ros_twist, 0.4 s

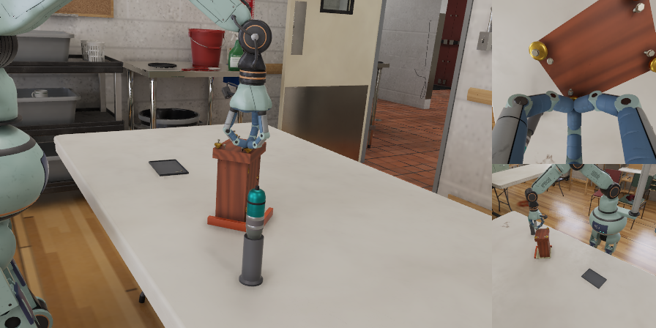R 510 -307 206, 0 1 -100, 94 -33 0, 1, tips 0 -9 132, 7 4 132, -7 4 132. Base. Camera -50 -1214 494, 50 81 -29, 86 -51 6

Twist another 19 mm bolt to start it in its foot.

twist: {linear: {x: 0.000, y: 0.000, z: 0.001}, angular: {x: -0.01, y: 0.01, z: -1.91}}
gripper: {position: 0.000}
thumb: {thumb_x: 0.000, thumb_y: 0.000, thumb_z: 0.000}
index: {index_x: 0.000, index_y: 0.000, index_z: 0.000}
middle: {middle_x: -0.003, middle_y: -0.002, middle_z: 0.002}
cmd_vel: {linear: {x: 0.000, y: 0.000}, angular: {z: 0.000}}
